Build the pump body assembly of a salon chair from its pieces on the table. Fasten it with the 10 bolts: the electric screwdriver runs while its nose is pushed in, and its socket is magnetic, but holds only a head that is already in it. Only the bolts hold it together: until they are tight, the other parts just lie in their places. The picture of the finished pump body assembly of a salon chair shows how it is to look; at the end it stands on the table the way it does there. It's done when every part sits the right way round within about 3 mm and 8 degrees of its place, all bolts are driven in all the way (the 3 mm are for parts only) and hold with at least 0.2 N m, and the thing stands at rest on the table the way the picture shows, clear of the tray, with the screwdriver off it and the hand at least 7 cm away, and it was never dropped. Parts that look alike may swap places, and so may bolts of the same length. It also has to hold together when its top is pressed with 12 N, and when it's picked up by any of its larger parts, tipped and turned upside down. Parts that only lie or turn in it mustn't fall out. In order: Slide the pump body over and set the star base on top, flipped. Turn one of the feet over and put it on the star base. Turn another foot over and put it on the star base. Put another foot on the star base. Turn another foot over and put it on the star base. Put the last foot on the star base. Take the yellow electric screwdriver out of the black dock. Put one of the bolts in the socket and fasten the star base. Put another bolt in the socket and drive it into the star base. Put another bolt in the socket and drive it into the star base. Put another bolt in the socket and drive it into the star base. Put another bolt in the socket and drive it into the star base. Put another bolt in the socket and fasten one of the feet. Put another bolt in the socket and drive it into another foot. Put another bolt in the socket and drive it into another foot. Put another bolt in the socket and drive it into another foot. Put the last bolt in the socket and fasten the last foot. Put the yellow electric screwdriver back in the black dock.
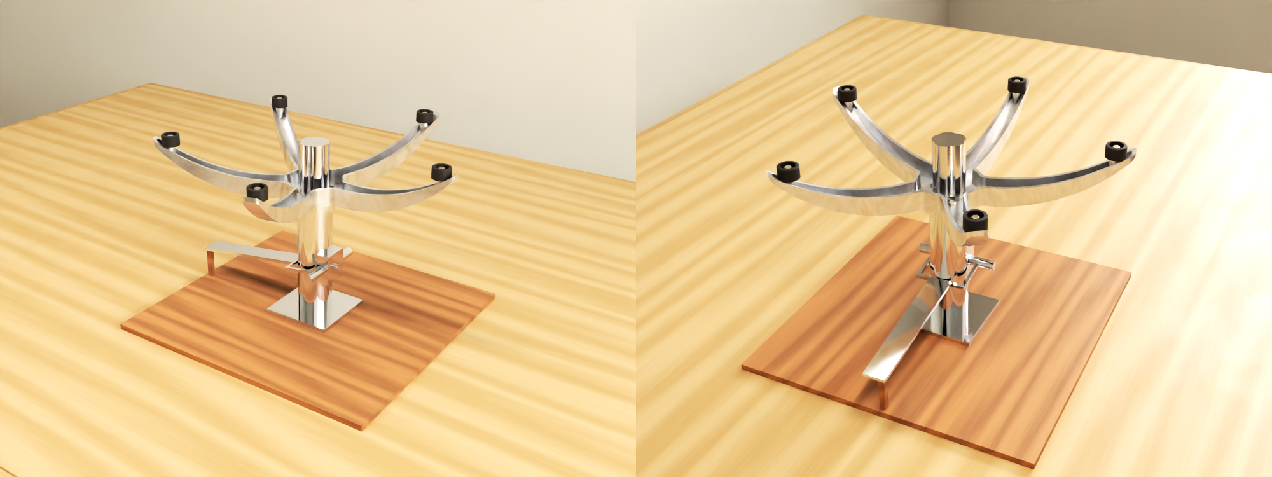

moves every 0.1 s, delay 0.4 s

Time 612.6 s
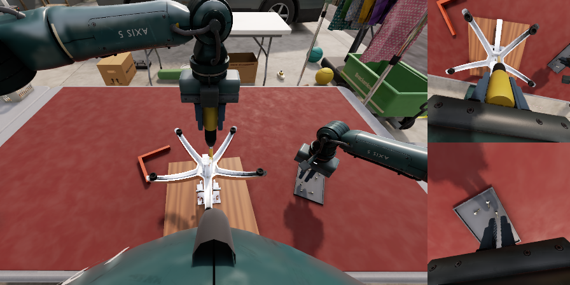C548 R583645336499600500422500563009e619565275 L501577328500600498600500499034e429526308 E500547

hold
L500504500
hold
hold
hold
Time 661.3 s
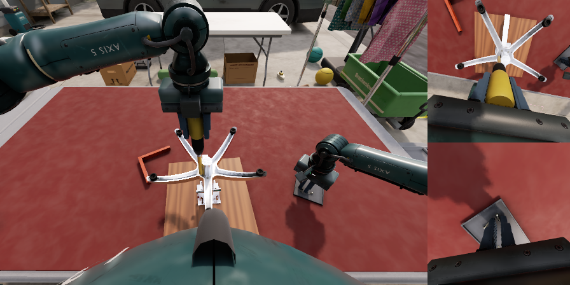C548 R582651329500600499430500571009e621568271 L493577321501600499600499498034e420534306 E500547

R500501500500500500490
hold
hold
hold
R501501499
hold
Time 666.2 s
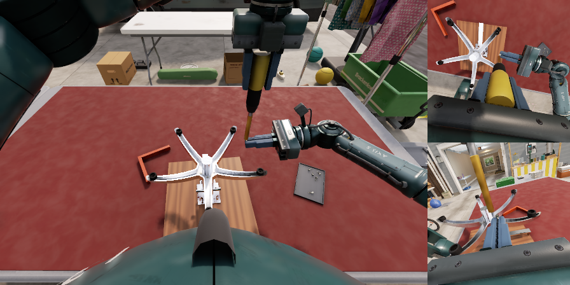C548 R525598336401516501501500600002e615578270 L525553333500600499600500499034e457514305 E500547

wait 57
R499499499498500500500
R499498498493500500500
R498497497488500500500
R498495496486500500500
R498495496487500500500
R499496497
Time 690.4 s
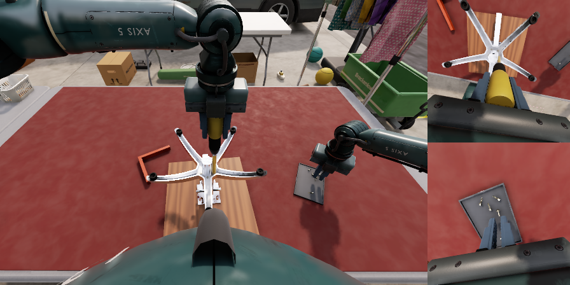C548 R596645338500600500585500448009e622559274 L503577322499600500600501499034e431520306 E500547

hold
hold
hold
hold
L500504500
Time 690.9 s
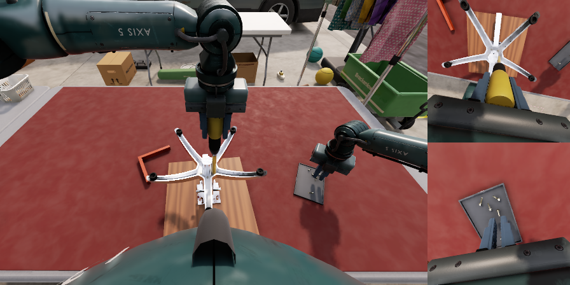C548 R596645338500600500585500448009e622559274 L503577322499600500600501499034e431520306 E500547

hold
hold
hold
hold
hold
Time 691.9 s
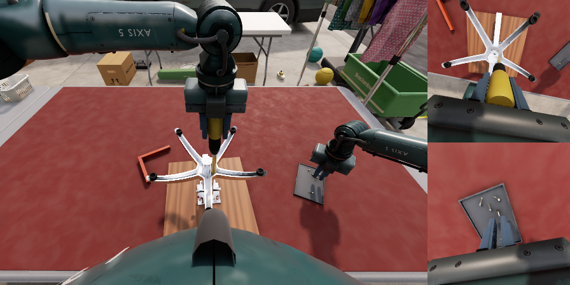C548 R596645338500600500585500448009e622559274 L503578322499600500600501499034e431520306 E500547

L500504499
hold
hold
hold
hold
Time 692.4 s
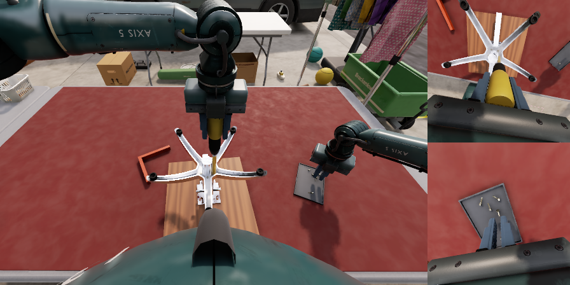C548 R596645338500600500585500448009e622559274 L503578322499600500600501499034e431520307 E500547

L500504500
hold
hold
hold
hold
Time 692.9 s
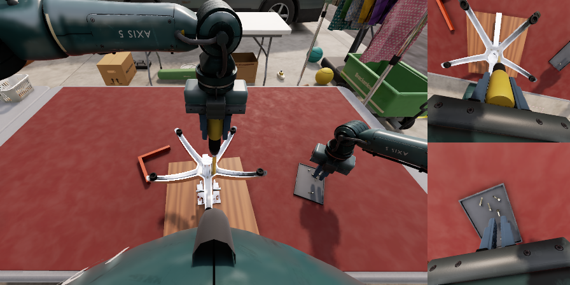C548 R596645338500600500585500448009e622559274 L503578322499600500600501499034e431520307 E500547

hold
hold
hold
hold
Le499533507
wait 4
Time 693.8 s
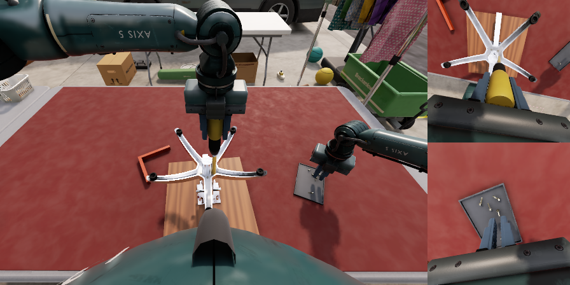C548 R596645338500600500585500448009e622559274 L503578322499600500600501499034e431520307 E500547

hold
hold
hold
hold
hold
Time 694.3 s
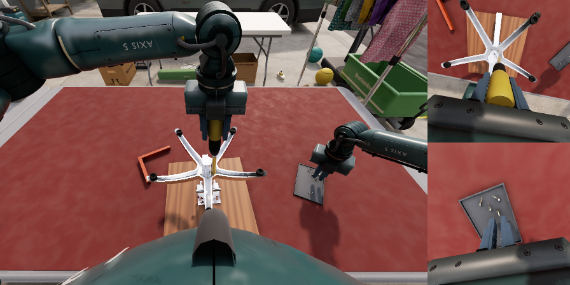C548 R596645338500600500585500448009e622559274 L503579322499600500600501499034e431528308 E500547

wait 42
R500502500 L500502500
R500505500 L500501500
R500508500 L501498500
R500510500500499500500 L501496500
R500511500 L501496500
R500509500 L501494500
R500507500
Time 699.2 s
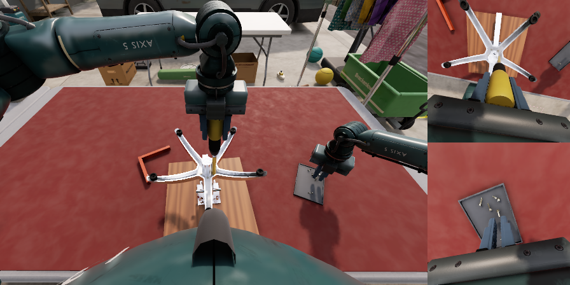C548 R596646338500600500585500448009e622560274 L503578322499600500600501499034e431528308 E500547

R501505500
R501504499
hold
R500501499
R500501500500500500490
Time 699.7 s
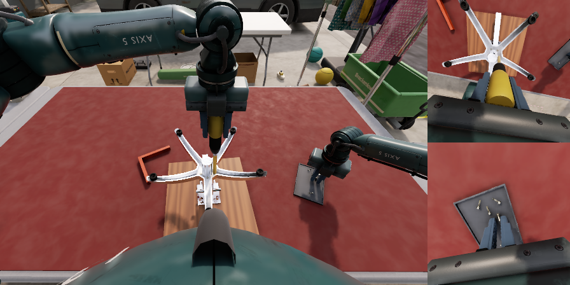C548 R596651338500600500586500448009e621562275 L504577322499600499600501499034e431528308 E500547

hold
hold
hold
hold
hold
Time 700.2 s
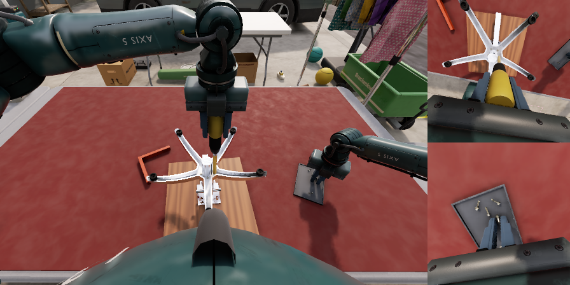C548 R597652337500600500586500448005e621562275 L504577322499600499600501499034e431528308 E500547

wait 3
R500498500
R500495500
R500492501
R500491501
R500493501
hold
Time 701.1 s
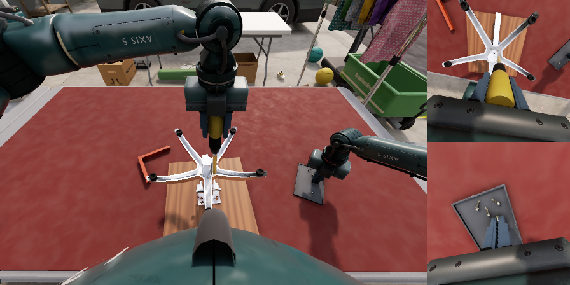C548 R596652337500600500586500448002e621562275 L504577322499600499600501499034e431528308 E500547

hold
hold
hold
hold
hold
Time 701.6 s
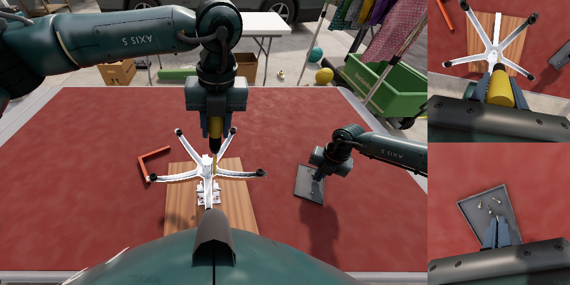C548 R596648338500600500586500448002e621561274 L504577322499600499600501499034e431528308 E500547

R500499500500499501500 L500498499
R498495500500497502500 L500495499
R496490500501493505500 L501488499
R492484500502487509500 L501480500
R488479500503481513500 L501472499
R483472501505474517500 L500465499
R480467501508470520500 L502464502
R478465501511467522500 L507468506
R476464502514466523500 L516475511e521479496
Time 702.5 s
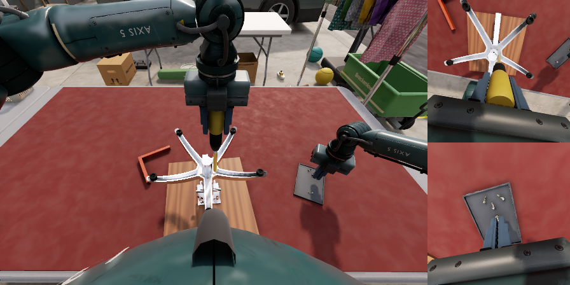C548 R594644338492600501590507458002e623559272 L504572322499600499600501499034e431525308 E500547

R476464503516467523500 L526484517
R475465503519469523500 L533490519
R473466502521471523500 L535496518
R469470501523474523500 L530498515
R463475500525476522500 L522499511
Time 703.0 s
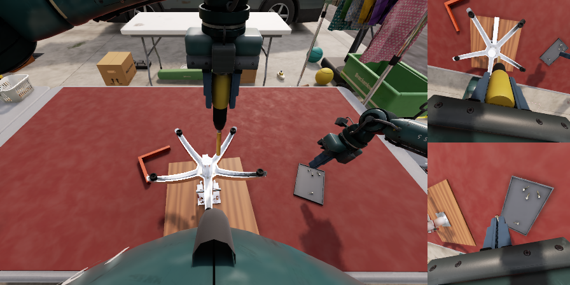C548 R584627338456590503589543513002e627557267 L507556324499600499600501499034e437516306 E500547

R458480500526478521500 L512499507501500499500
R453484500527481521500
R451487500527484520500 L501499501
R450488499527487520500e487522506 L500499500
R453488499526489518500
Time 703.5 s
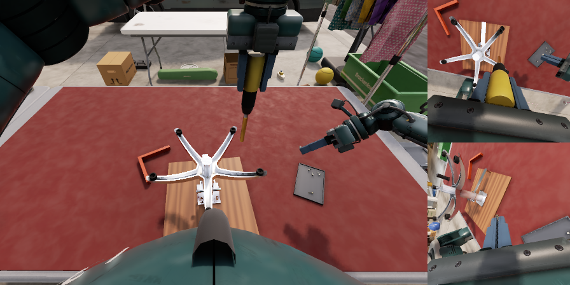C548 R568610339423563503547554570002e626560266 L523553332499600499600501499034e455514305 E500547

R456490497523492516500
R461492495519494513500
R466493494514496509500
R473493494509498505500
R480494493504499503500
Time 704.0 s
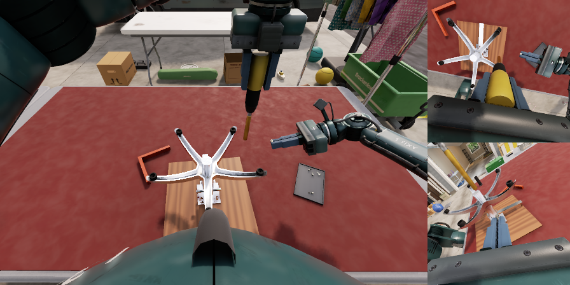C548 R543603339405531501508521597002e620572269 L524553333500600499600500498034e457514305 E500547

R487496494
R492497496
R495498498
hold
hold
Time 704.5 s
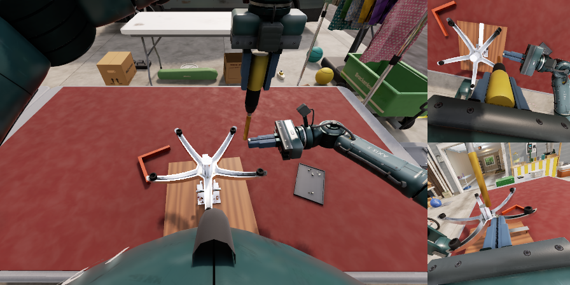C548 R527599336401516500500499600002e615579270 L524553333500600499600500498034e457514305 E500547

hold
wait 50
R500500499498500500500
R499498498493500500500
R499496496488500500500
R499495496486500500500
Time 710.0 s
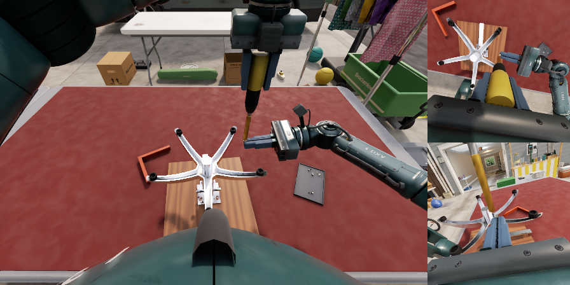C548 R524598335401516500500500600002e615579270 L524553333500600499600500498034e457514305 E500547

R500495497488500500500
R500495498493500500500
R500497499
hold
hold
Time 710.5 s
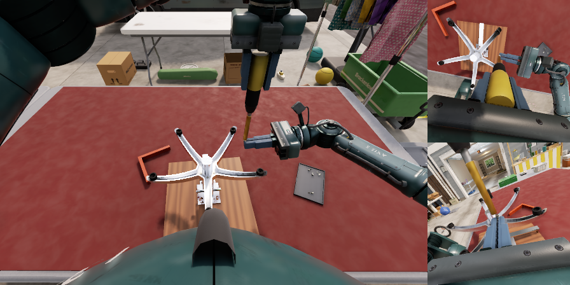C548 R524597334401515497500517599002e615578271 L524553333500600499600500498034e457514305 E500547

R500499500
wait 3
L500500500
hold
R500498499
R500498498
R500498497
R500499498503500501500
R500499500508500500500
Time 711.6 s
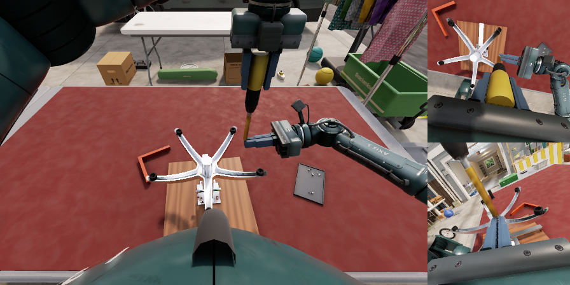C548 R524596334401515497500520598002e616577271 L524553333500600499600500498034e457514305 E500547

R500499501512500500500 L500500501500501501500
R500499501514500500500 L500500501501504500500
R500500501511500501500 L500501500501511500500
R500500501506500501500 L500500500501518500500
L500500500501524500500
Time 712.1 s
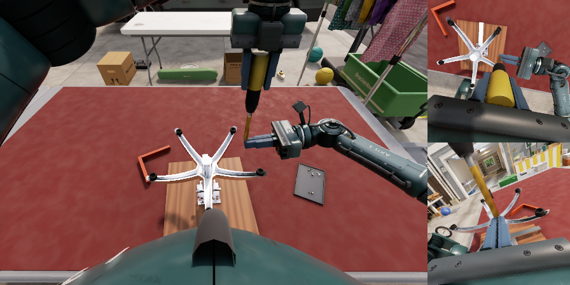C548 R524595333401516498500513599002e616577270 L524553333500600498600500498034e457514305 E500547

R500499501501500500500 L500500499501527500500
L500500499500528500500
L500500500500528500500
L500500500500528500500
L500500500500529500500
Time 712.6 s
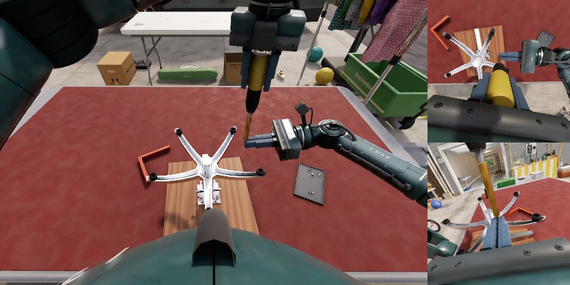C548 R524596334401516501501500600002e616579269 L524553333500600499595500469034e457515305 E500547

L500500500500529499500
L500500500499528499500
L500499500499527499500
L500499500500526500500
L501499499500516500500
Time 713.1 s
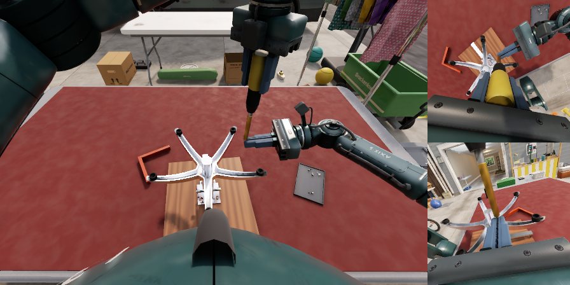C548 R524595334401516501501500600002e616579269 L524553333499600500567501426034e457516305 E500547

L501499499499501499500
L501499499499492499500
R499501500 L501499499499492499500
hold
hold
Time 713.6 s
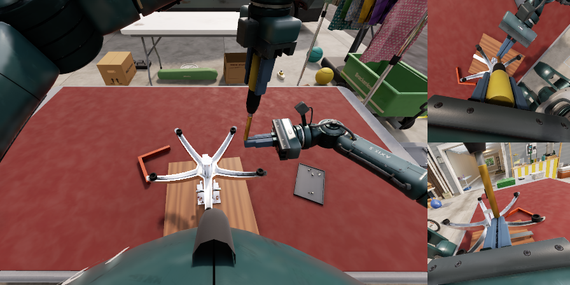C548 R524595334401516501500500600001e616579269 L524553333499600500534501406034e457517306 E500547

L500498500499499499500
hold
hold
L501499499
hold
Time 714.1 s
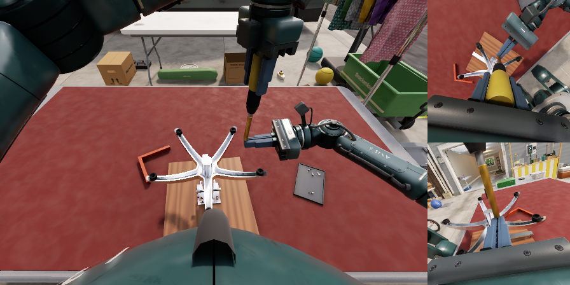C548 R524595334401515501500500600001e616579269 L524554333498600500542501409034e458517306 E500547

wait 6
R500500500500500500514
R500500500500500500509
hold
hold
hold
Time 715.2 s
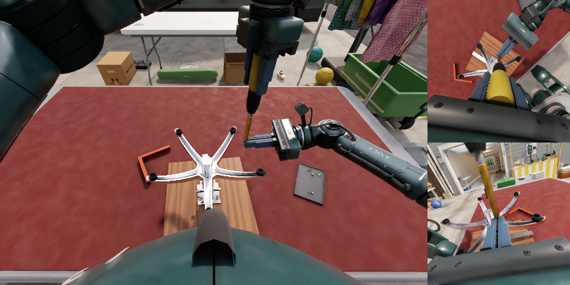C548 R524595334401515500500500600001e616579269 L524554333498600500543501410034e458517306 E500547

R500501500
R500502501
R499503501
R500503500500500500503
R504503500
R509501500500500500497
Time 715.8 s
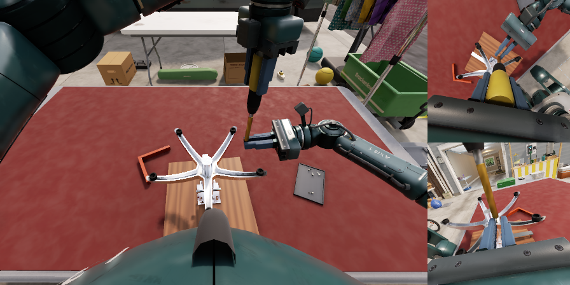C548 R524596334401515501500500600010e616579269 L524553333499600499543499410034e458517306 E500547

R515501499497501498500
R522502497493501497500
R528504497488503495500 L496498501501498500500
R533505497482505492500e517478491 L491498503501494500500
R533507497475508489500 L484498505500488500500
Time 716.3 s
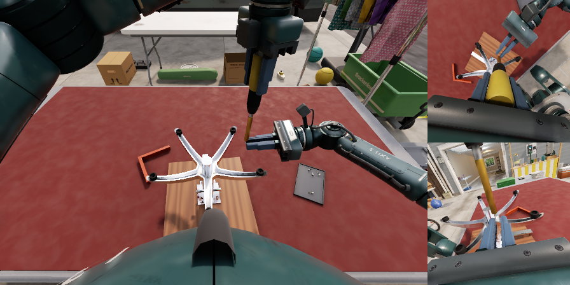C548 R526597334401516501501500600009e616579269 L524553333499600499543499410034e457517306 E500547

R534508498470510487500 L477499507500482500500
R533510497466513485500 L468499510500476500500
R532510496465515484500 L460498514500470500500
R532509496466517484500 L456498515499467500500
R533509497467519484500 L456499515500465500500
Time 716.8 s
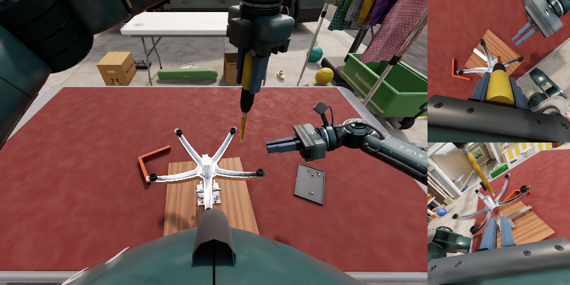C548 R542600332405530503512531594009e623571264 L519553335499600500554500416034e454517306 E500547

R532510497467522484500 L457499515500466500500
R530511497469524484500 L457498515500468500500
R528513497471526484500 L460500513500473500500
R524516497472527485500 L465503511500479501500
R520520496473529485500 L472505508500486501500
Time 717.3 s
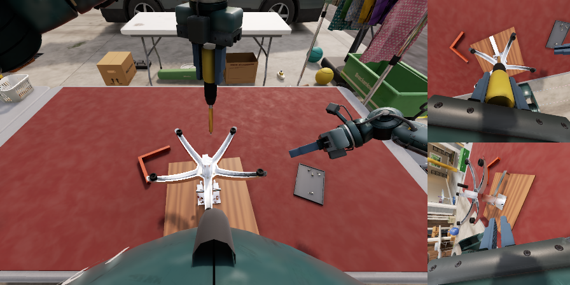C548 R559605331418557503550570552009e629559261 L498553342500600499591500458034e437517306 E500547

R518523496476531484500 L479505506500492500500
R515526497478532484500 L486504503500496500500
R513527497479533484500 L491502502
R512528497481535484500 L496501501
R513526497484536484500
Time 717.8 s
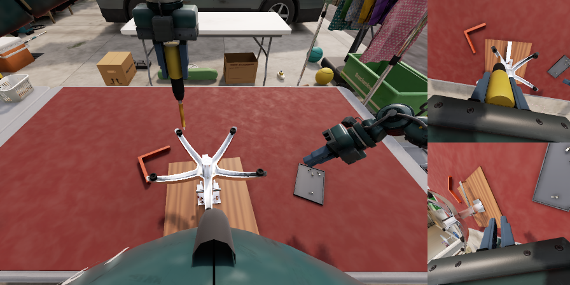C548 R572614329439579503578561483009e631553259 L480555348500600499600500496034e424518304 E500547

R513526496486537484500
R513526496488537484500e496501510
R512527496491537484500 Le499497498
R511526498493536485500
R509524497495532487500
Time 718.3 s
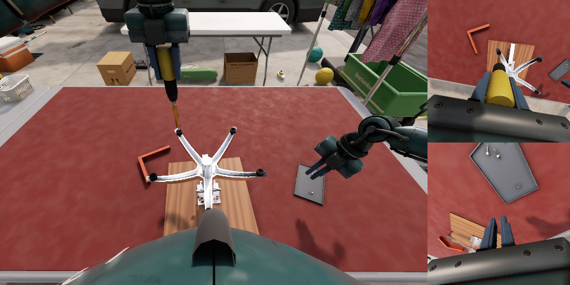C548 R579628328466594503559524423009e630553261 L477556349500600499600500499034e421519303 E500547

R508522497496527489500
R506516498498519492500
R503511498499512495500
R501505499499506497500
hold
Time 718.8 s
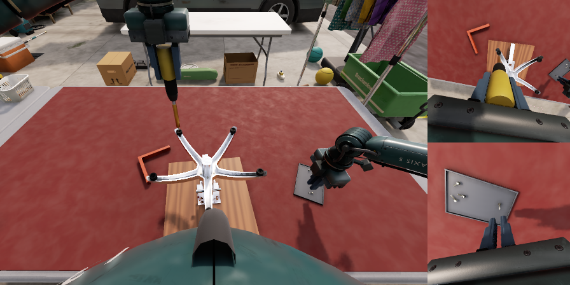C548 R585641326494600501505502400009e627556267 L477556349500600499600500499034e421518303 E500547

R500500500
hold
hold
hold
hold
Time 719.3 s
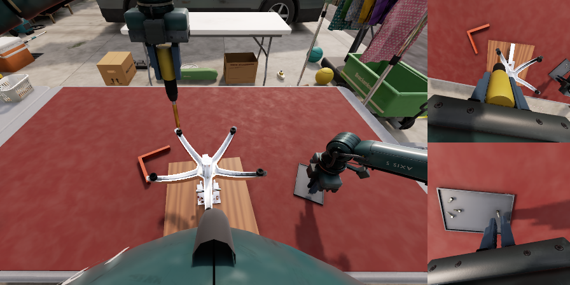C548 R586645325501600500490500401009e625558270 L477556349500600499600500499034e421518303 E500547

hold
hold
hold
hold
hold
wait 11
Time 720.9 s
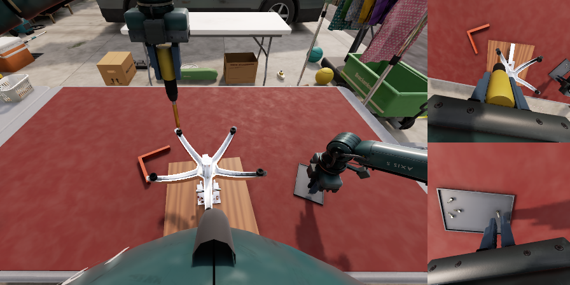C548 R586645325501600500490500401009e625558270 L477556349500600499600500499034e421518303 E500547

hold
hold
hold
hold
hold
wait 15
